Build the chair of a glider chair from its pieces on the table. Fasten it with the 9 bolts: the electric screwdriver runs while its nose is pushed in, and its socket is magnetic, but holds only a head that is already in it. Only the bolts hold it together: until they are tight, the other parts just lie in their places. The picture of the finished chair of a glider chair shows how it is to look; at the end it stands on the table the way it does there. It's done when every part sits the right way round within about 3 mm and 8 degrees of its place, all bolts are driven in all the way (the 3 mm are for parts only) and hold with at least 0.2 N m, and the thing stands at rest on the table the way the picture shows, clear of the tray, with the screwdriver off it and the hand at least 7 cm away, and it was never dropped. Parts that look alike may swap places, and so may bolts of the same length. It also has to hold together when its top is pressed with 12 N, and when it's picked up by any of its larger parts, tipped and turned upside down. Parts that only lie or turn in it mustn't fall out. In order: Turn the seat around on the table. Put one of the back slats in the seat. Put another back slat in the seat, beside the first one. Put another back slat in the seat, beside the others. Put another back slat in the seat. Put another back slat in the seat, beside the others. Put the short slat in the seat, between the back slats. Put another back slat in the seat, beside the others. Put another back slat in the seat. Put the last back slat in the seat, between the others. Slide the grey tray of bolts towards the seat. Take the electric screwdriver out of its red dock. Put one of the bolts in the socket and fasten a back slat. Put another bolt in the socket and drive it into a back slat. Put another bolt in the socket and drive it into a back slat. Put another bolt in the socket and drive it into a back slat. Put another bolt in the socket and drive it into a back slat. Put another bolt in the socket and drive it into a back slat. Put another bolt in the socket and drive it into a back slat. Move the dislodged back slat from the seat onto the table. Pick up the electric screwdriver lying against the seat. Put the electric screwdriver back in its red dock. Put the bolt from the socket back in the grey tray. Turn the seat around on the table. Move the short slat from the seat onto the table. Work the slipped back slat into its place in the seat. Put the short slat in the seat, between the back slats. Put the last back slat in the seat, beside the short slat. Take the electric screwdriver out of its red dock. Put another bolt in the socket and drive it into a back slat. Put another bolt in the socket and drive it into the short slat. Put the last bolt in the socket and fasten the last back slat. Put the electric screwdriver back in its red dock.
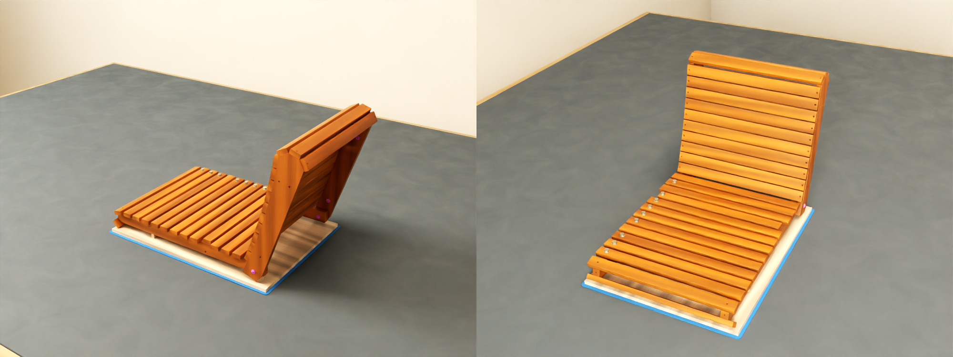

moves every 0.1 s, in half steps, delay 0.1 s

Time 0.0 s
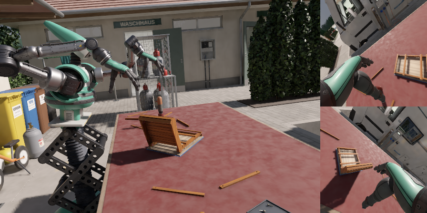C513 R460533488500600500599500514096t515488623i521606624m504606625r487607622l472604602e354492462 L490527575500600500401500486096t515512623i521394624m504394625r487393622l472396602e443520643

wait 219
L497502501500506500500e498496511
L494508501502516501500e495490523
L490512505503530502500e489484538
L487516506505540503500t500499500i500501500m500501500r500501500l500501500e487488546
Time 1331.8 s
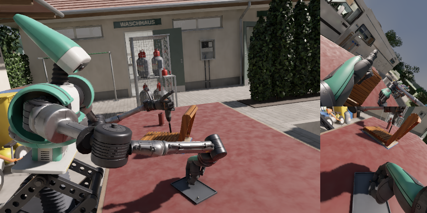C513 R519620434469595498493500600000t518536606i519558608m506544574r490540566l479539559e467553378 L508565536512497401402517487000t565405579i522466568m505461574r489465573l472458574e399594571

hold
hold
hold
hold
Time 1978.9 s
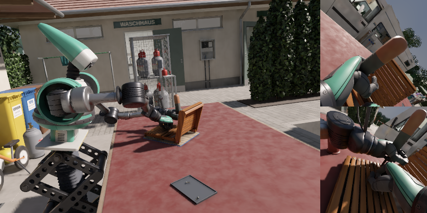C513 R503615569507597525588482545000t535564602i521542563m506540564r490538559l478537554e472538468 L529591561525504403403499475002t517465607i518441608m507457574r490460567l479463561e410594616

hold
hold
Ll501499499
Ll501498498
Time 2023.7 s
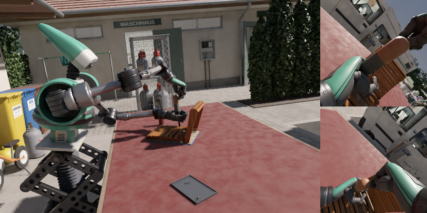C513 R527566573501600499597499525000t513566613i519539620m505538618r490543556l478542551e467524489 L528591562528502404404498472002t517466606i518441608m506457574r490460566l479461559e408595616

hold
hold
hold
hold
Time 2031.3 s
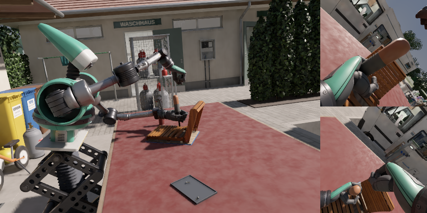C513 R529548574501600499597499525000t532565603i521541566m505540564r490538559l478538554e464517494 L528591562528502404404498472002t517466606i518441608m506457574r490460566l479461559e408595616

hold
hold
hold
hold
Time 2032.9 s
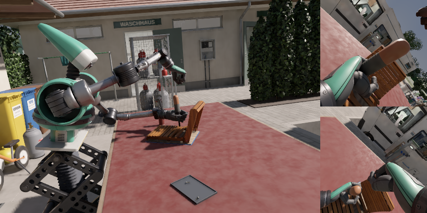C513 R529548574501600499597499525000t534565602i520542563m505541564r490538559l478538554e464517494 L528591562528502404404498472002t517466606i518441608m506457574r490460566l479461559e408595616

hold
hold
hold
hold
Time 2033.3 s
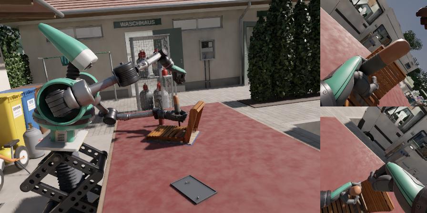C513 R529548574501600499597499525000t534565602i520542563m505541564r490538559l478538554e464517494 L528591562528502404404498472002t517466606i518441608m506457574r490460566l479461559e408595616

hold
hold
hold
hold
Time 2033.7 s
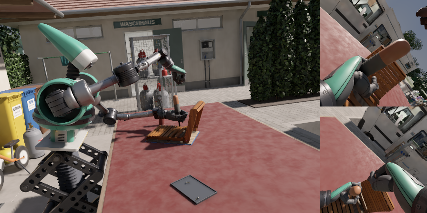C513 R529548574501600499597499525000t534565602i520542563m505541564r490538559l478538554e464517494 L528591562528502404404498472002t517466606i518441608m506457574r490460566l479461559e408595616

hold
hold
hold
hold
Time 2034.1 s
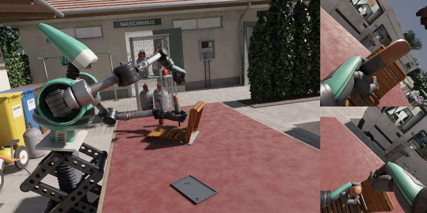C513 R529548574501600499597499525000t534565602i520542563m505541564r490538559l478538554e464517494 L528591562528502404404498472002t517466606i518441608m506457574r490460566l479461559e408595616

hold
hold
hold
hold
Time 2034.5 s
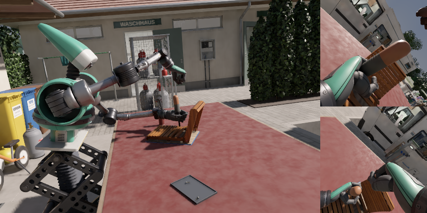C513 R529548574501600499597499525000t534565602i520542563m505541564r490538559l478538554e464517494 L528591562528502404404498472002t517466606i518441608m506457574r490460566l479461559e408595616

hold
hold
hold
hold
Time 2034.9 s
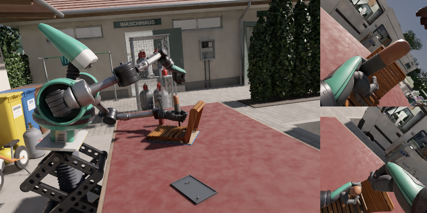C513 R529548574501600499597499525000t534565602i520542563m505541564r490538559l478538554e464517494 L528591562528502404404498472002t517466606i518441608m506457574r490460566l479461559e408595616

hold
hold
hold
hold
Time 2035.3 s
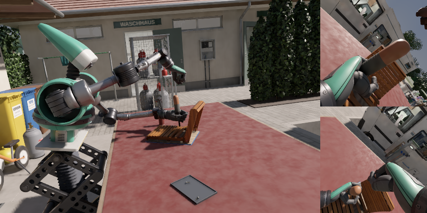C513 R529548574501600499597499525000t534565602i520542563m505541564r490538559l478538554e464517494 L528591562528502404404498472002t517466606i518441608m506457574r490460566l479461559e408595616

hold
hold
hold
hold
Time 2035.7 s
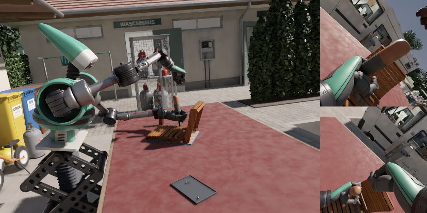C513 R529548574501600499597499525000t534565602i520542563m505541564r490538559l478538554e464517494 L528591562528502404404498472002t517466606i518441608m506457574r490460566l479461559e408595616

hold
hold
hold
hold
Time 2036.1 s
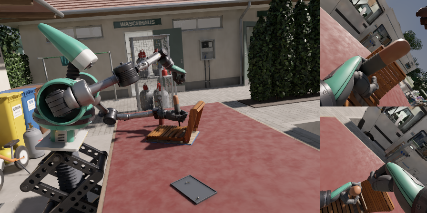C513 R529548574501600499597499525000t534565602i520542563m505541564r490538559l478538554e464517494 L528591562528502404404498472002t517466606i518441608m506457574r490460566l479461559e408595616

R498490499
R498476496
R491460492503498499500
R481450485504494498500e503472466
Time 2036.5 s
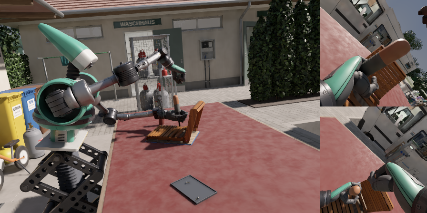C513 R528546573501600499597499525000t534565602i520542563m505541564r490538559l478538554e463517494 L528591562528502404404498472002t517466606i518441608m506457574r490460566l479461559e408595616

R464456474508490495500
R445476459510486495500
R433510449514482497500
R434540447515482495500e520520374
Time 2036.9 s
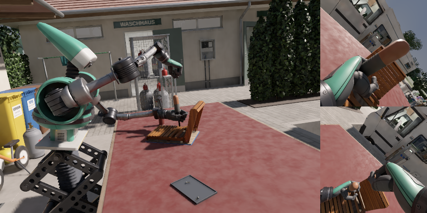C513 R522538569504600504595495531000t534565602i520542563m505541564r490538559l478538554e466512482 L528591562528502404404498472002t517466606i518441608m506457574r490460566l479461559e408594615

R438564452514482497500 Le502504508
R442580457511484498500e507540402
R449588462511486498500
R455588466509488497500
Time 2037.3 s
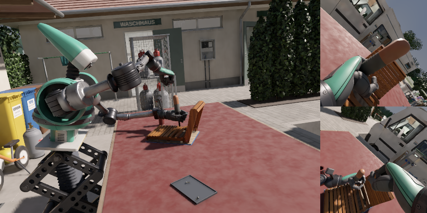C513 R509549560507599514590488541000t534565602i520542563m505541564r490538559l478538554e469519459 L528592562528502404404498472002t517466606i518441608m506457574r490460566l479461559e408595616

R458594470508488498500
R463596473506488499500e495546449
R468598476506490499500
R471598479506492499500
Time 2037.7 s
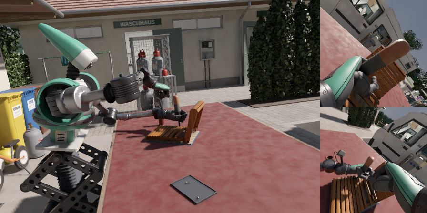C513 R501567554508597521586483548000t534565602i520542563m505541564r490538559l478538554e468528446 L528591562528502404404498472002t517466606i518441608m506457574r490460566l479461559e408595616

R475596484506494499500
R480592490506494499500e495546482
R487584498
R493574503503498499500
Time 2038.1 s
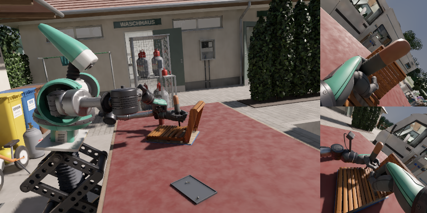C513 R496586551508597525583480551000t534565602i520542563m505541564r490538559l478538554e467538440 L528591562528502404404498472002t517466606i518441608m506457574r490460566l479461559e408595616

R497564508501498498500
R502554511
R505540515
R506528516
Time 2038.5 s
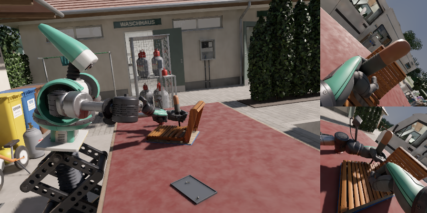C513 R495600552508596526583479552000t534565602i520542563m505541564r490538559l478538554e467546441 L528591562528502404404498472002t517466606i518441608m506457574r490460566l479461559e408595616

R506518513
R503508509
R501502503
hold
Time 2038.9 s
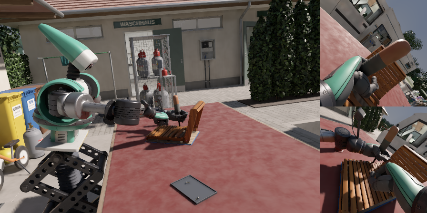C513 R497604555508596526583479552000t534565602i520542563m505541564r490538559l478538554e468549444 L528591562528502404404498472002t517466606i518441608m506457574r490460566l479461559e408595616

hold
hold
hold
hold
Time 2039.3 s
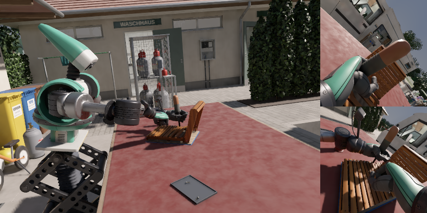C513 R497604555508596526583479552000t534565602i520542563m505541564r490538559l478538554e468549444 L528591562528502404404498472002t517466606i518441608m506457574r490460566l479461559e408595616

hold
hold
hold
hold
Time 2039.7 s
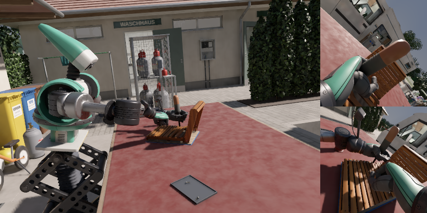C513 R497604555508596526583479552000t534565602i520542563m505541564r490538559l478538554e468549444 L528591562528502404404498472002t517466606i518441608m506457574r490460566l479461559e408595616

hold
hold
hold
hold
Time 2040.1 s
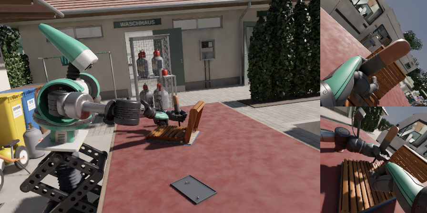C513 R497604555508596526583479552000t534565602i520542563m505541564r490538559l478538554e468549444 L528591562528502404404498472002t517466606i518441608m506457574r490460566l479461559e408595616

hold
hold
hold
hold
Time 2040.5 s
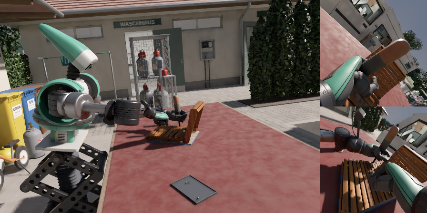C513 R497604555508596526583479552000t534565602i520542563m505541564r490538559l478538554e468549444 L528591562528502404404498472002t517466606i518441608m506457574r490460566l479461559e408595616

hold
hold
hold
hold
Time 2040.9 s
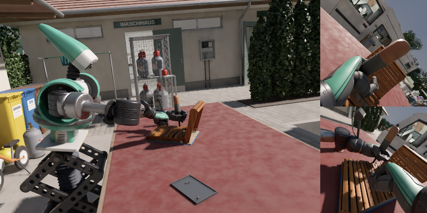C513 R497604555508596526583479552000t534565602i520542563m505541564r490538559l478538554e468549444 L528591562528502404404498472002t517466606i518441608m506457574r490460566l479461559e408595616

hold
hold
hold
hold
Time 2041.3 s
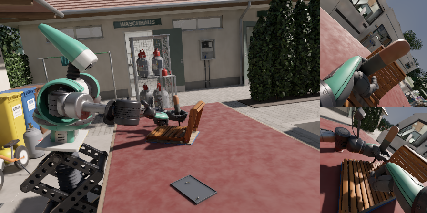C513 R497604555508596526583479552000t534565602i520542563m505541564r490538559l478538554e468549444 L528591562528502404404498472002t517466606i518441608m506457574r490460566l479461559e408595616

hold
hold
hold
hold
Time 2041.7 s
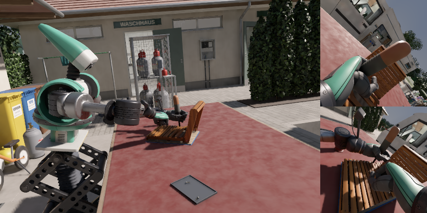C513 R497604555508596526583479552000t534565602i520542563m505541564r490538559l478538554e468549444 L528591562528502404404498472002t517466606i518441608m506457574r490460566l479461559e408595616

hold
hold
hold
hold
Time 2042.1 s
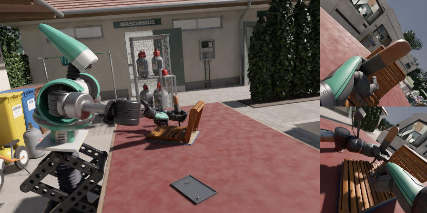C513 R497604555508596526583479552000t534565602i520542563m505541564r490538559l478538554e468549444 L528591562528502404404498472002t517466606i518441608m506457574r490460566l479461559e408595616

hold
hold
hold
hold
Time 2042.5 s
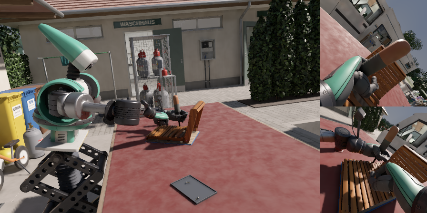C513 R497604555508596526583479552000t534565602i520542563m505541564r490538559l478538554e468549444 L528591562528502404404498472002t517466606i518441608m506457574r490460566l479461559e408595616

hold
hold
hold
hold
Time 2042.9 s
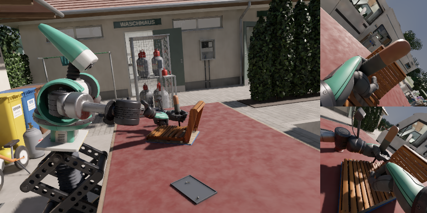C513 R497604555508596526583479552000t534565602i520542563m505541564r490538559l478538554e468549444 L528591562528502404404498472002t517466606i518441608m506457574r490460566l479461559e408595616

hold
hold
hold
hold
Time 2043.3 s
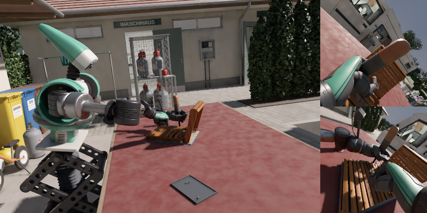C513 R497604555508596526583479552000t534565602i520542563m505541564r490538559l478538554e468549444 L528591562528502404404498472002t517466606i518441608m506457574r490460566l479461559e408595616

hold
hold
hold
hold
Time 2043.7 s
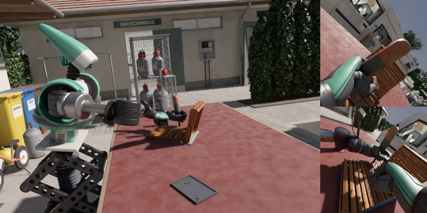C513 R497604555508596526583479552000t534565602i520542563m505541564r490538559l478538554e468549444 L528591562528502404404498472002t517466606i518441608m506457574r490460566l479461559e408595616

hold
hold
hold
hold
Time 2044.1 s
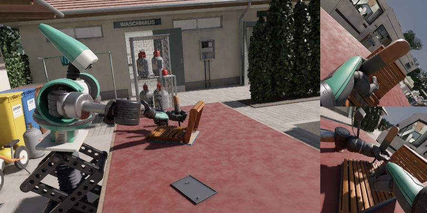C513 R497604555508596526583479552000t534565602i520542563m505541564r490538559l478538554e468549444 L528591562528502404404498472002t517466606i518441608m506457574r490460566l479461559e408595616

hold
hold
hold
hold
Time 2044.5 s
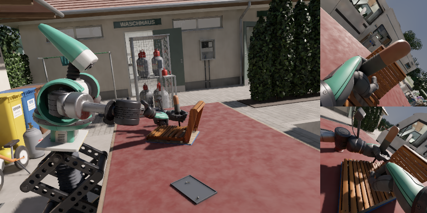C513 R497604555508596526583479552000t534565602i520542563m505541564r490538559l478538554e468549444 L528591562528502404404498472002t517466606i518441608m506457574r490460566l479461559e408595616

hold
hold
hold
hold
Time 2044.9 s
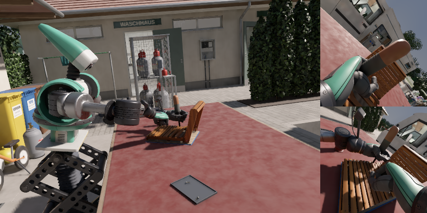C513 R497604555508596526583479552000t534565602i520542563m505541564r490538559l478538554e468549444 L528591562528502404404498472002t517466606i518441608m506457574r490460566l479461559e408595616

hold
hold
hold
hold
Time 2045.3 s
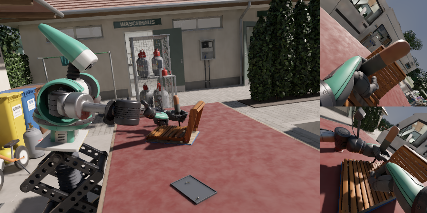C513 R497604555508596526583479552000t534565602i520542563m505541564r490538559l478538554e468549444 L528591562528502404404498472002t517466606i518441608m506457574r490460566l479461559e408595616

hold
hold
hold
hold
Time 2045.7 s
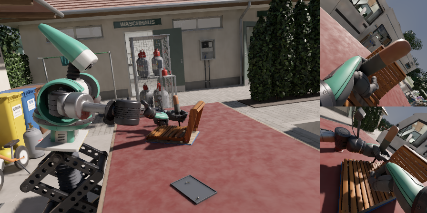C513 R497604555508596526583479552000t534565602i520542563m505541564r490538559l478538554e468549444 L528591562528502404404498472002t517466606i518441608m506457574r490460566l479461559e408595616

hold
hold
hold
hold
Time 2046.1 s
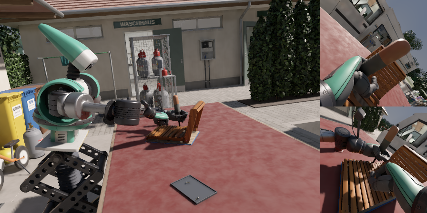C513 R497604555508596526583479552000t534565602i520542563m505541564r490538559l478538554e468549444 L528591562528502404404498472002t517466606i518441608m506457574r490460566l479461559e408595616

hold
hold
hold
hold
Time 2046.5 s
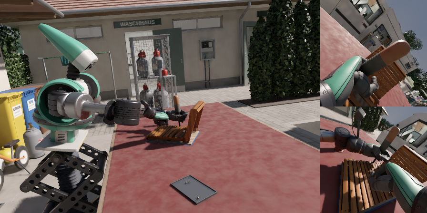C513 R497604555508596526583479552000t534565602i520542563m505541564r490538559l478538554e468549444 L528591562528502404404498472002t517466606i518441608m506457574r490460566l479461559e408595616

L497498501t500499500
L493498503
L490500505
L488500507
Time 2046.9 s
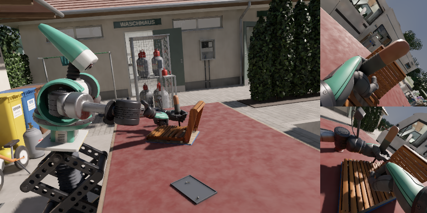C513 R497604555508596526583479552000t534565602i520542563m505541564r490538559l478538554e468549444 L527591562528502404404498472001t517465606i518441608m506457574r490460566l479461559e408595616

L490500505
hold
hold
hold
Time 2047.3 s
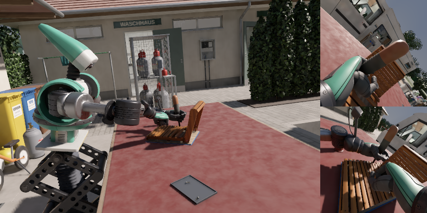C513 R497604555508596526583479552000t534565602i520542563m505541564r490538559l478538554e468549444 L526591563528502404404498472001t517465606i518441608m506457574r490460566l479461559e406595617

hold
hold
hold
L497498501
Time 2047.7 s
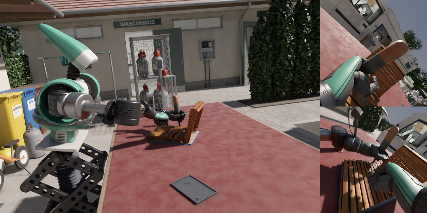C513 R497604555508596526583479552000t534565602i520542563m505541564r490538559l478538554e468549444 L526591563528502404404498472001t517465606i518441608m506457574r490460566l479461559e406595617

hold
hold
hold
hold
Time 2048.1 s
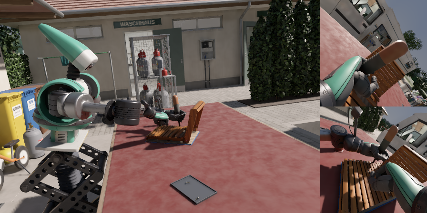C513 R497604555508596526583479552000t534565602i520542563m505541564r490538559l478538554e468549444 L526591563528502404404499472001t517465606i518441608m506457574r490460566l479461560e406595617

hold
hold
Lt503499501i500499500m500500501
Lt519491503i501493500m499498507r500500503l500500501
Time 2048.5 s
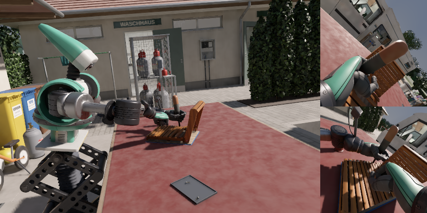C513 R497604555508596526583479552000t534565602i520542563m505541564r490538559l478538554e468549444 L525591563528502404404499472001t517465606i518441608m506457574r490460566l479461559e406595617

Lt538476498i502490499m499488521r499497512l499500505
Lt544461486i503486498m498473529r498485527l495492520
Lt531451472i503488498m500465528r497472533l491481524
L500500500t513461474i503490498m500471516r498470525l488475524
